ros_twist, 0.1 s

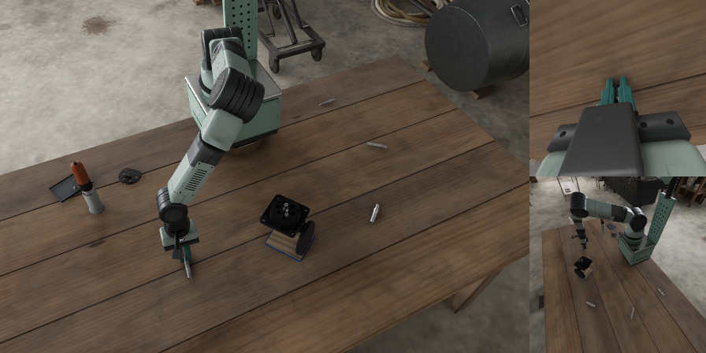R 390 -331 13, 10 -1 -99, 13 99 0, 9. Camera 1028 -410 1113, -57 29 -77, 44 90 2

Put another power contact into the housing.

twist: {linear: {x: 0.000, y: 0.000, z: 0.060}, angular: {x: 0.00, y: 0.00, z: 0.00}}
gripper: {position: 0.000}
